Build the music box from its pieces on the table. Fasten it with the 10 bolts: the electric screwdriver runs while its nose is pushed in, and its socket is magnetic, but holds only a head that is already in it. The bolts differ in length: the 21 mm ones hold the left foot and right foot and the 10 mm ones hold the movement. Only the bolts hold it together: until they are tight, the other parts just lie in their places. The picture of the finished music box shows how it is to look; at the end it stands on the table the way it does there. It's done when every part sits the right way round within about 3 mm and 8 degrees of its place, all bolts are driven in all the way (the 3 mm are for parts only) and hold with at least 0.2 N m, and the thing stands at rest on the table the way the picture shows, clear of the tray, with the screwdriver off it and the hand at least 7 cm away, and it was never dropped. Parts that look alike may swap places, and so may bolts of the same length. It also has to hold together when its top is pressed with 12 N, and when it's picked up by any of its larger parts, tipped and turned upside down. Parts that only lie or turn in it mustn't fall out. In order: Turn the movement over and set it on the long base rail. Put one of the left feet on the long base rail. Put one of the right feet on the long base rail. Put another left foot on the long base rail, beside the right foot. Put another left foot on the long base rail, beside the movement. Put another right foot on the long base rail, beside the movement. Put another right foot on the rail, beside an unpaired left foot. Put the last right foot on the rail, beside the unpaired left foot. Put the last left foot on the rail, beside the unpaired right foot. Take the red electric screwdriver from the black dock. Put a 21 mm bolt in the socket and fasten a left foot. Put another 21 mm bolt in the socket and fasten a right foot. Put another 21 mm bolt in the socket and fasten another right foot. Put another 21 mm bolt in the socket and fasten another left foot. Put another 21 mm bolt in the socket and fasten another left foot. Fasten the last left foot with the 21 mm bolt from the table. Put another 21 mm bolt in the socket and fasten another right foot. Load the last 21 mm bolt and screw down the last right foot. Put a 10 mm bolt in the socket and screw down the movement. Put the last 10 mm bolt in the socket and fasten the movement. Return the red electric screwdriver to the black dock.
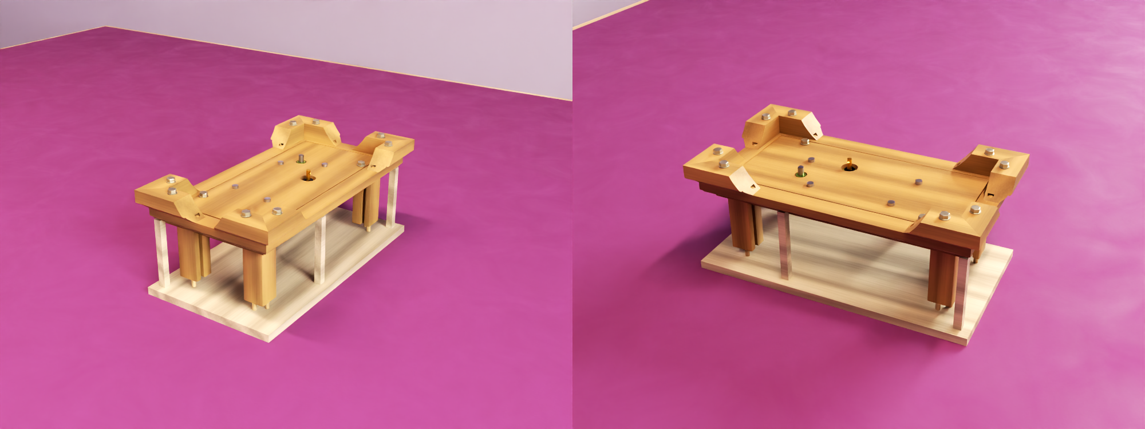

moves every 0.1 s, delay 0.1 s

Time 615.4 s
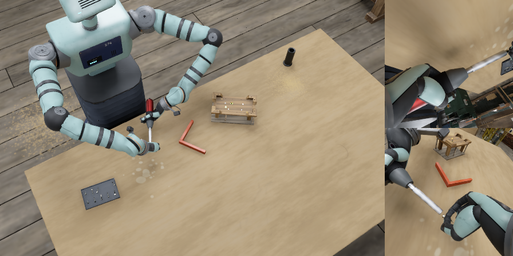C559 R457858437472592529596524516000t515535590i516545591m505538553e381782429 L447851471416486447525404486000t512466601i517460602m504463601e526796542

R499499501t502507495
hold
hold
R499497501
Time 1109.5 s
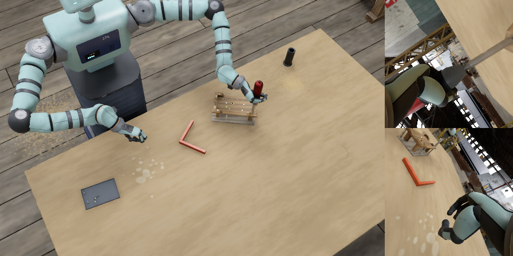C559 R445841435513598484597484480005t515527591i515553592m506536562e349780426 L583820480596527502495508600000t513466602i518461603m504467600e527777567

R467508465503510502500
R469508464503510502500
R470508464503510501500
R469508465503511502500e483495504 L500501501
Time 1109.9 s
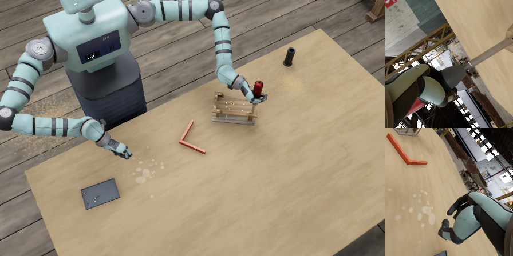C559 R431845419508599487593488465005t515527591i515553592m506536562e336778427 L583820480596527502495508600000t513466602i518461603m504467600e527777567

R469508466503511502500
R470509466503511502500
R469512466504512502500 L499501500
R469515466504513502500
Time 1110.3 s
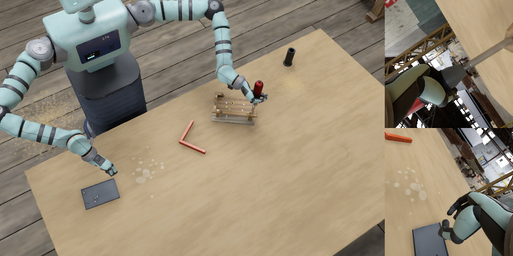C559 R417849403504600491586492450005t515527591i515553592m506536562e329776429 L583820480596527502495508600000t513466602i518461603m504467600e527777567

R471518467504513502500
R475522471504513502500e504507499
R480526478504513502500
R488524488503509501500
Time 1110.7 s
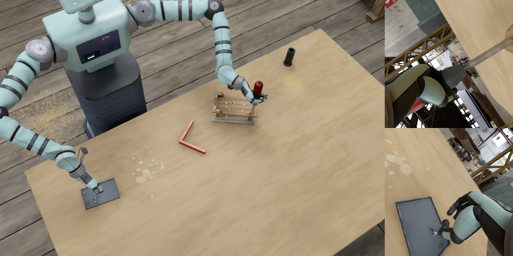C559 R404858389500600498575498434005t515527591i515553592m506536562e327778430 L583820479596527503495508600000t513466602i518461603m504467600e527778567

R495519496501505501500
R499510500 L499501501
hold
hold
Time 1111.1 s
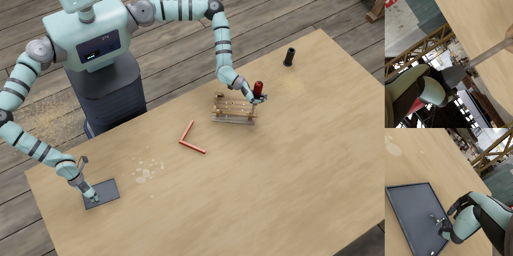C559 R401867386499600501568502427005t515527591i515553592m506536562e329783429 L583821480596527503495508600000t513466602i518461603m504467600e527778567

hold
hold
hold
hold
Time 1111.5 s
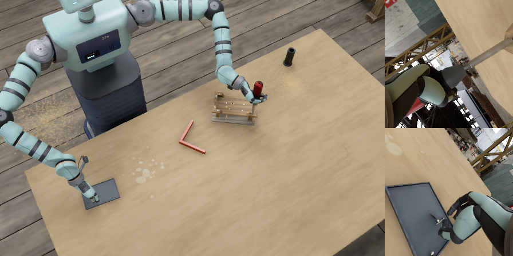C559 R401867386499600501568502427005t515527591i515553592m506536562e329783429 L583821480596527503495508600000t513466602i518461603m504467600e527778567

hold
hold
L499501501
hold
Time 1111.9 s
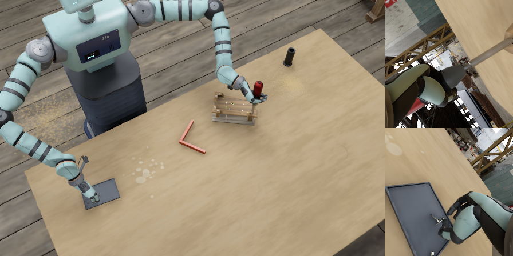C559 R401867386499600501568502427005t515527591i515553592m506536562e329783429 L583821480596527503495508600000t513466602i518461603m504467600e527778567

hold
hold
hold
hold
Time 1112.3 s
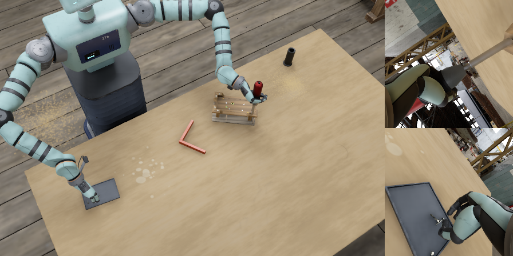C559 R401867386499600501568502427005t515527591i515553592m506536562e329783429 L583821480596527503495508600000t513466602i518461603m504467600e527778567

hold
hold
hold
L499500500
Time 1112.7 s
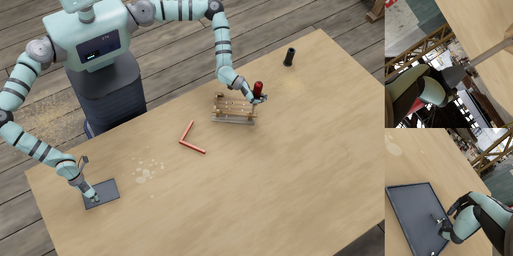C559 R401867386499600501568502427005t515527591i515553592m506536562e329783429 L583821480596527503495508600000t513466602i518461603m504467600e527778567

hold
hold
hold
L499501501
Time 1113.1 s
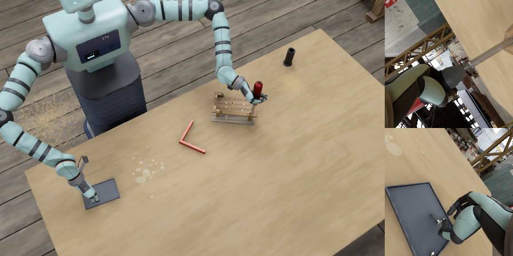C559 R401867386499600501568502427005t515527591i515553592m506536562e329783429 L583821479596527502495508600000t513466602i518461603m504467600e527778567

hold
L500501500
hold
hold
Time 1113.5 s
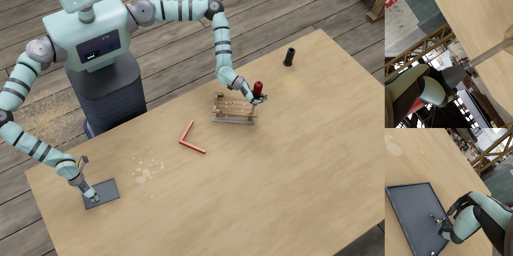C559 R401867386499600501568502427005t515527591i515553592m506536562e329783429 L583821480596527503495508600000t513466602i518461603m504467600e527778567

hold
hold
hold
hold
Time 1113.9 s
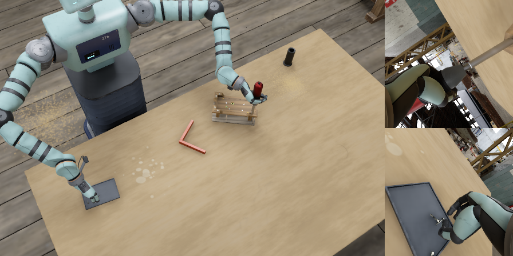C559 R401867386499600501568502427005t515527591i515553592m506536562e329783429 L583821479596527503495508600000t513466602i518461603m504467600e527778567

hold
hold
hold
hold
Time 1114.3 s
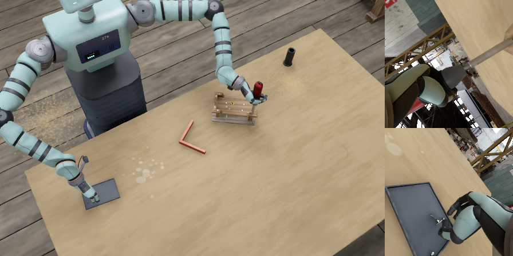C559 R401867386499600501568502427005t515527591i515553592m506536562e329783429 L583821479596527502495508600000t513466602i518461603m504467600e527778567

hold
L499500501t495484493i498515491m500499500
Lt496490497i498510495m499497502
L500499501t497495499i499506498m499496503
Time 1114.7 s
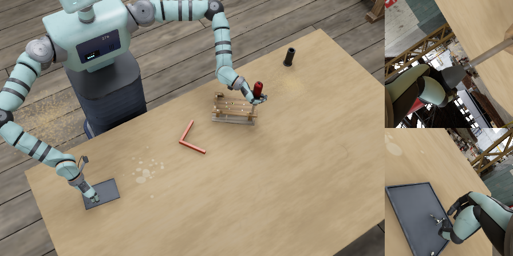C559 R401867386499600501568502427005t515527591i515553592m506536562e329783429 L583821479596527502495508600000t513466602i518461603m504467600e527778567

Lt498498500i499504499m499495503
Lt498500501i498503499m500495503
L499500501t499501501i499504499m500495503
Lt499501501i499503499m500495503
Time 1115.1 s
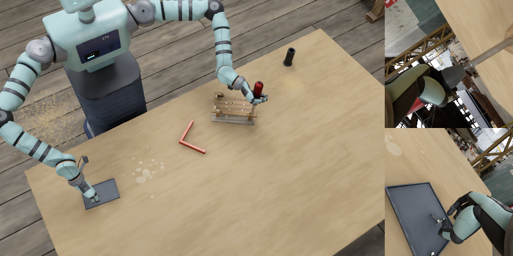C559 R401867386499600501568502427005t515527591i515553592m506536562e329783429 L583821479596527502495508600000t512467603i518458605m504465602e527778567

hold
Lt501498500i500503499
Lm500499500
L499500501501500501500t502498500
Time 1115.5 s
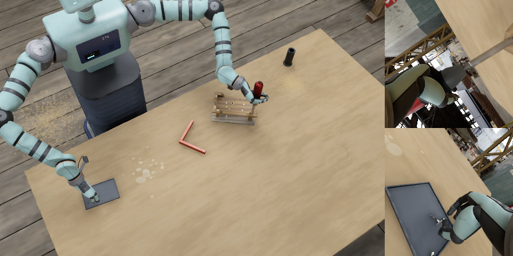C559 R401867386499600501568502427005t515527591i515553592m506536562e329783429 L583821480596527502495508600000t511471604i518457605m504460605e527778567

L499501501502501503500
L499501501504501505500
L499501501504501506500i499503499
L498501501504502507500m500499500
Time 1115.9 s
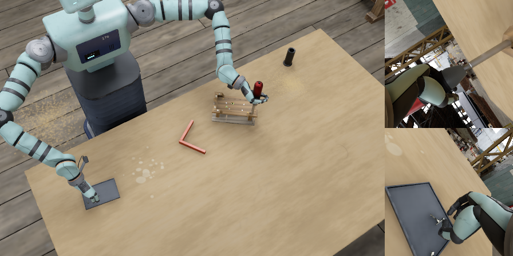C559 R401867386499600501568502427005t515527591i515553592m506536562e329783429 L583821479595531503496504600002t512472604i518456605m504459604e527776567

L498501501504502507500
L498501501504502506500i500503499
L499500501505502506500
L499500501504501505500
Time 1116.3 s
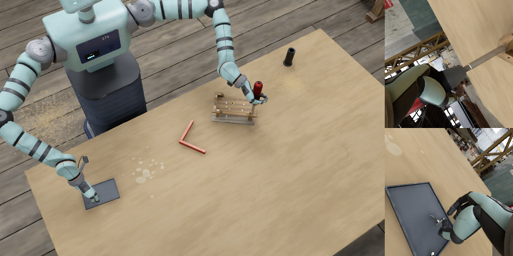C559 R401867386499600501568502427005t515527591i515553592m506536562e329783429 L582822479592540502498499600003t513472605i518455606m504458604e527774568

L498500501502501503500t499498500
hold
L499499501t499497499
hold
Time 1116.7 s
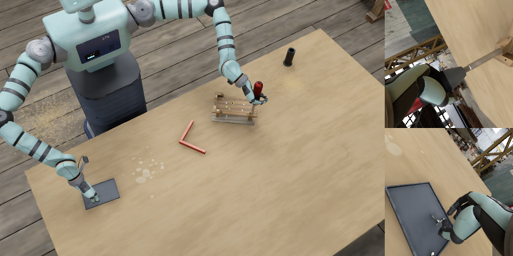C559 R401867386499600501568502427005t515527591i515553592m506536562e329783429 L582823479590544502500495600004t513473605i518455606m504458604e527772567

Lt500491497i499507497m500502499
Lt501481493i499515493m500505497
Lt503472487i498521489m500509495
Lt503473486i500521488m501508495
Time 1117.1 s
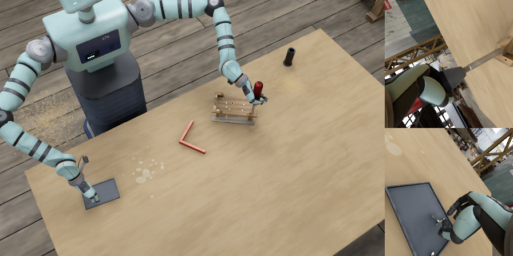C559 R401867386499600501568502427005t515527591i515553592m506536562e329783429 L582823479590544502500495600000t513468603i516458604m504460603e527772567

Lt503475487m500507496
Lt502476488
Lm501504498
Lt502477489
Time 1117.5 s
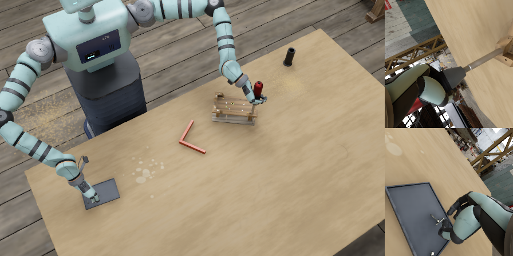C559 R401867386499600501568502427005t515527591i515553592m506536562e329783429 L582823479590544502500495600000t513465601i517459604m504465601e527772567

hold
hold
Lm501503498
hold
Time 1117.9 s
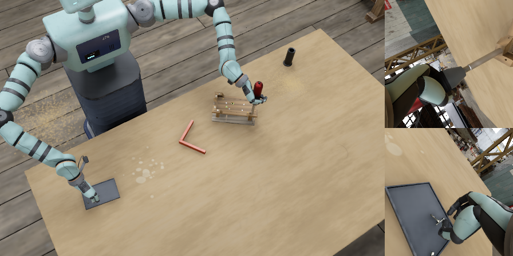C559 R401867386499600501568502427005t515527591i515553592m506536562e329783429 L582823479590544502500495600000t513465602i517459604m504465601e527772567

hold
hold
hold
hold
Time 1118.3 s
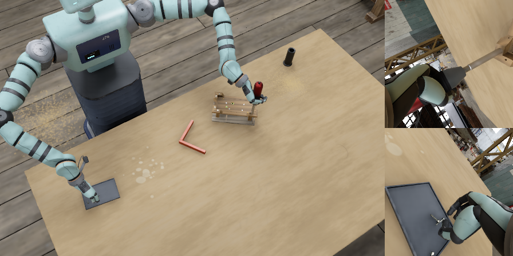C559 R401867386499600501568502427005t515527591i515553592m506536562e329783429 L582823479590544502500495600000t513465602i517459604m504465601e527772567

hold
hold
L499498502
L495497504499500497500
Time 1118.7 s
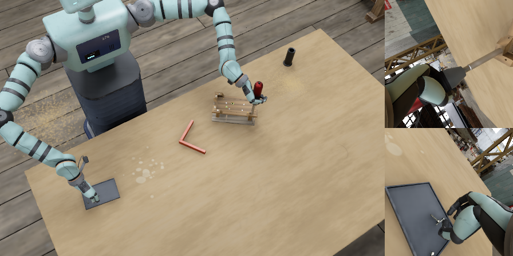C559 R401867386499600501568502427005t515527591i515553592m506536562e329783429 L582823479590544502500495600000t513465602i517459604m504465601e527772567

L489497506497500491500
L485496507496500487500t502478489i498521488
L484497507495500487500
L484498506495500487500
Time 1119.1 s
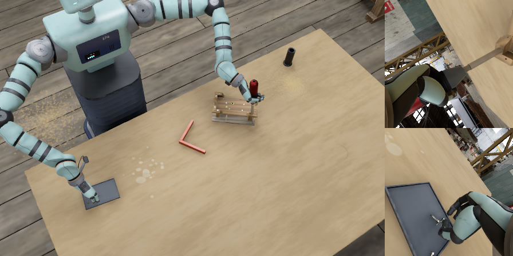C559 R401867386499600501568502427005t515527591i515553592m506536562e329783429 L579822481594534501499500600000t513465602i517459604m504465601e527774570

L484499507495500486500
L484500507495500486500
L484500507496500487500
L488499506497500490500
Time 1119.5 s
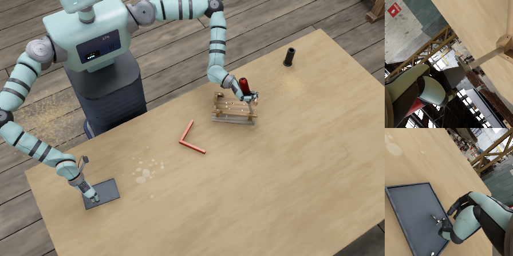C559 R401867386499600501568502427005t515527591i515553592m506536562e329783429 L572821483599514499500509600000t513465602i518459604m504465601e527779572

L493496503t501478489i498520488
L496494502i498521488
L496493502
L496493501
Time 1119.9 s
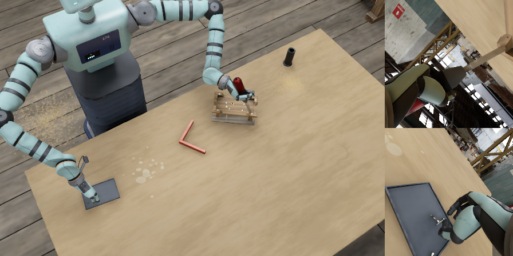C559 R401867386499600501568502427005t515527591i515553592m506536562e329783429 L569820485600505498501512599000t513464601i517459604m504465601e527782572

L495494500
L495495500
hold
hold
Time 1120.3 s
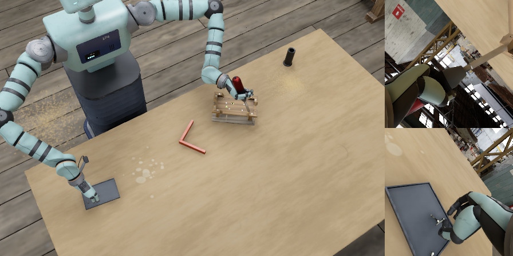C559 R401867386499600501568502427005t515527591i515553592m506536562e329783429 L568819485600505498501511599000t513464601i517459604m504465601e527781573

hold
hold
hold
hold
hold
Li498521487
hold
Lt502479490
Li498520488
hold
hold
hold
hold
hold
hold
hold
hold
hold
Li498521488
hold
hold
Li498521487
hold
hold
hold
hold
hold
hold
hold
hold
hold
hold
Li498521487
hold
hold
hold
hold
hold
hold
hold
hold
hold
hold
hold
hold
hold
hold
Lt502480491
hold
hold
Lt502479490
hold
hold
hold
hold
hold
hold
hold
hold
hold
hold
hold
hold
hold
hold
hold
Li498522486
hold
hold
hold
hold
hold
hold
hold
hold
hold
hold
hold
hold
hold
hold
Lt502480491
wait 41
Li498522485
hold
Li498522486
hold
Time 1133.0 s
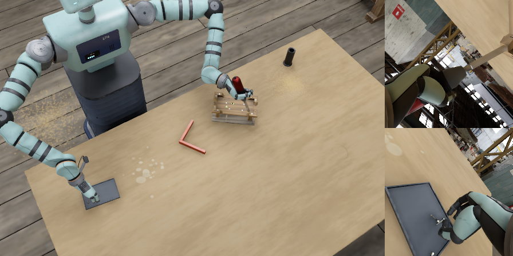C559 R401867386499600501568502427005t515527591i515553592m506536562e329783429 L568819485600505498501511599000t512465602i517460603m504465601e527781573

hold
hold
hold
hold
hold
hold
hold
hold
hold
hold
hold
hold
hold
hold
hold
hold
hold
hold
hold
hold
hold
hold
hold
hold
hold
hold
hold
hold
hold
hold
hold
hold
hold
hold
hold
hold
hold
hold
hold
Li498522485
hold
hold
Li498522486
hold
Lt503480491
hold
hold
hold
hold
hold
hold
hold
hold
hold
hold
hold
hold
hold
hold
hold
hold
hold
hold
hold
hold
hold
hold
hold
hold
hold
hold
hold
hold
hold
hold
hold
hold
hold
hold
hold
Li498523485
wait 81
Li498523484
hold
hold
Lt504480491i498522485
hold
hold
hold
hold
hold
hold
hold
L497495502
L494488502500502502500
L491483502500504505500
L488483501499508509500
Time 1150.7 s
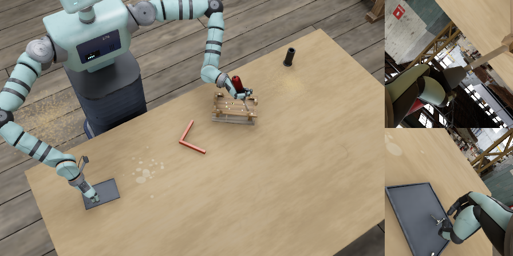C559 R401867386499600501568502427005t515527591i515553592m506536562e329783429 L567817485600506497502511599000t512466602i517461603m504466601e527779574

L486485499499511512500
L485489496499512514500
L484492494499512515500
L483495492499513515500
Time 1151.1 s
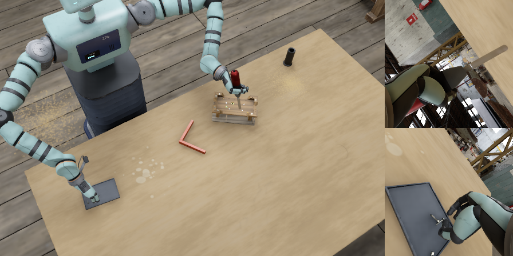C559 R401867386499600501568502427005t515527591i515553592m506536562e329783429 L561813484596521483514514598000t512466602i517461603m504466601e525771580

R500501501 L482497491499513514500
R501508503500501499500 L482499490499513514500
R502512505500502499500 L482500488499513514500
R501511504500502500500 L481501487499513515500
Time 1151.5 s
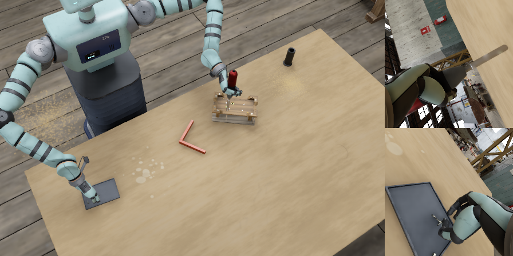C559 R401869386499600501568501427005t515527591i515553592m506536562e329784429 L553813479585540465529520594000t512466602i517461603m504466601e524767583

R500509502 L481501487499513515500
R500508502 L481502487499513514500e502501493
R499506501i500499499 L480503486499513514500
Rt500502499i500496499m500500499 L480505486500513514500
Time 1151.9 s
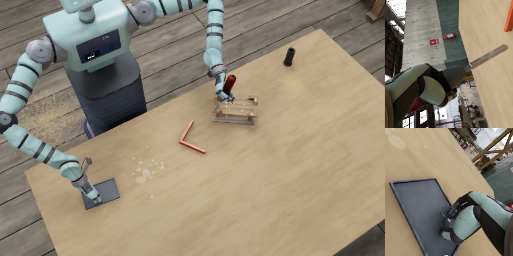C559 R402874387499600501567502425005t515527591i515553592m506536562e330788430 L545815472566555450541528586000t512466602i517461603m504466601e524767582

R498502501t500504498i500495498m500500497 L480508485500513515500
R499501501t501505498i501495498 L480507483499513515500t504479491
R500501501t501505498i501496498m500500497 L479506483499513514500
Ri500497500m500500497 L478507483499513514500
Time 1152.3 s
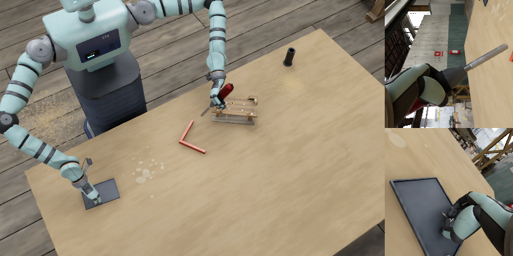C559 R402874387499600501567501425000t515530589i516548589m506536560e331789430 L536819464542567439550539577000t512466602i517461603m504466601e526774578

Rt500502500 L478508483499513514500
Rm500500497 L478508482499512513500
L478508481499512513500
Ri500499501m500501499 L478509481499513514500
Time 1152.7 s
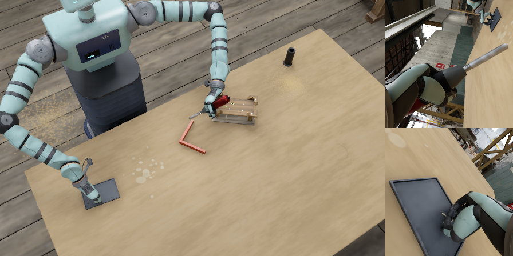C559 R402875387499600501567501425000t515533588i516545589m506536557e331789430 L525824456515572432555551566000t512466602i517461603m504466601e527786572

L478510480499513514500
Rt500501500 L478510479500512513500
L478510479500512513500e493525466
R498498502t500502500i500499500 L476511479499512513500i498521486
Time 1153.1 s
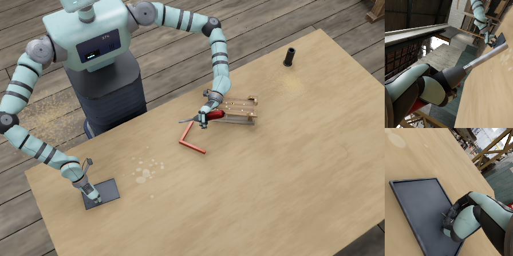C559 R402874387499600501567501425000t515533589i516545590m506537556e331789430 L515830446487571431555563555000t512466602i517461603m504466601e525798559

R498496502 L475511478499512513500
R499493501i500498500 L473510478500512513500
R499490501 L472511478500512512500
R499489501t500503499i501496498 L472511477500511512500t504478490
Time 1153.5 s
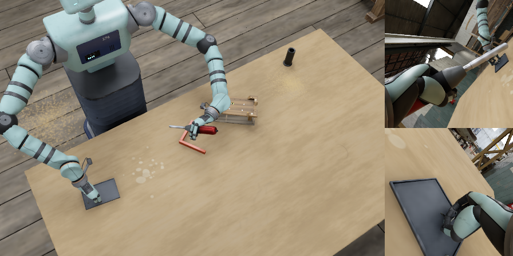C559 R402873387499600501567501425000t515534589i516545590m506537556e330788429 L503836436459565436549575544000t512466602i517461603m504466601e519808543

R500489501t500504499i501496498m500500499 L474510478500510511500
R500490502t500505498i501495497m500500498 L478506483499508508500
R499492502 L484503489500505505500
Rm500501498 L492500496
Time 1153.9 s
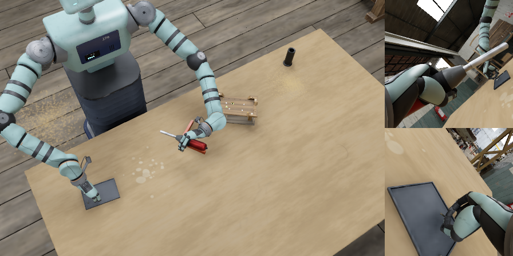C559 R402869387499600501567501425000t515534589i516545591m506537555e329786429 L491841427439556443542583536000t512466602i517461603m504466601e508813525

R500497502 L498498501500500500500
hold
hold
hold
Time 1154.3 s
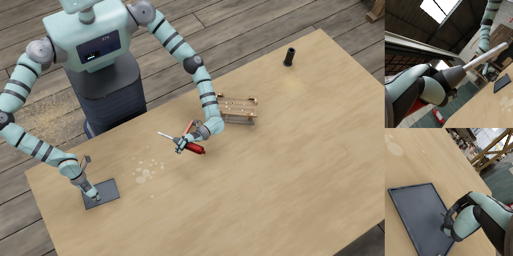C559 R402869387499600501567501425000t515534589i516545591m506538553e329785429 L489841425437554444541584535000t512466602i517461603m504466601e505813521

hold
L499497502
hold
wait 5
R503496507499498500500e504497498
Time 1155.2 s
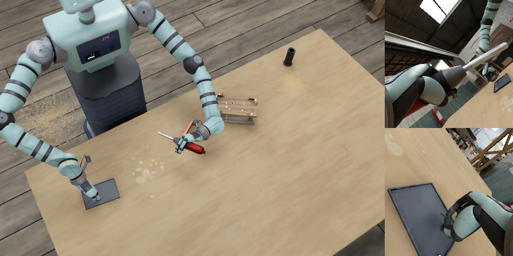C559 R402869387499600501567501425000t515534589i516545591m506538553e329785429 L489842425437554444541584535000t512466602i517461603m504466601e505813522

R509494516499494500500
R514493526500489500500
R519492535500485500500
R520492540500482500500
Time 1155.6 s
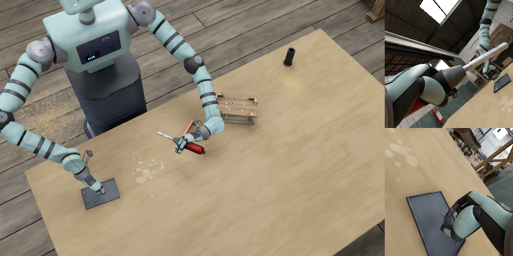C559 R407867395499600500575501434000t515534589i516545591m506538553e329784429 L489842425437554444541584535000t512466602i517461603m504466601e506814522

R520491541501481500500
R519492540501481500500i501494497
R517492538501481500500t501504498 Lt505478490
R517492536501482500500
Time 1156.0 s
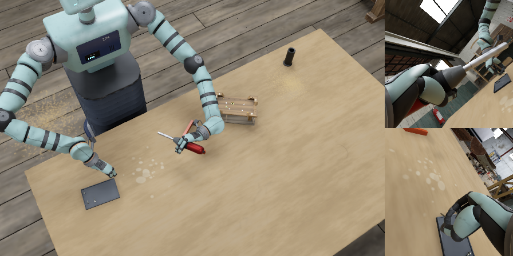C559 R416864412499600500591501458000t515534590i516545591m506538553e331782428 L489842425437554444541584535000t512466602i517461603m504466601e506814522

R518492535500482500500e519491496
R518492535500481500500
R518493535501481500500
R517493535501481500500
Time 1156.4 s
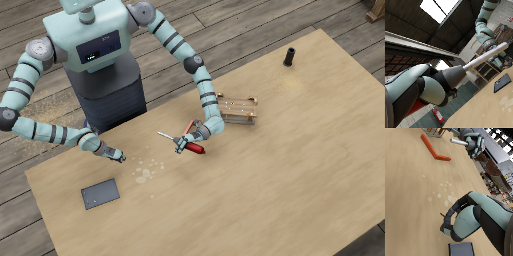C559 R424861427499600500599501485000t515533590i516544591m506538553e338778427 L489842425437554444541584535000t512466602i517461603m504466601e505813522

R516493535500481500500
R515493534500482500500
R515492533501482500500
R515493532501481500500
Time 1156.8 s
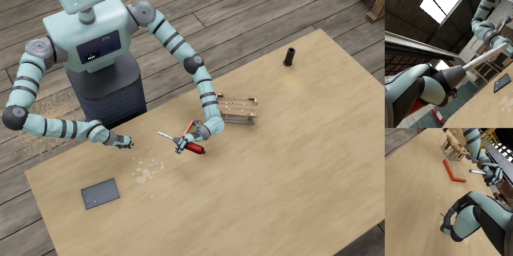C559 R432858441499600500599502514000t515533590i516544591m506538553e348774426 L489842425437554444541584535000t512466602i517461603m504466601e505813522

R515494531500481500500 Li498521487
R515493529500482500500
R515493527500482500500
R515493526500481500500 Li498522486
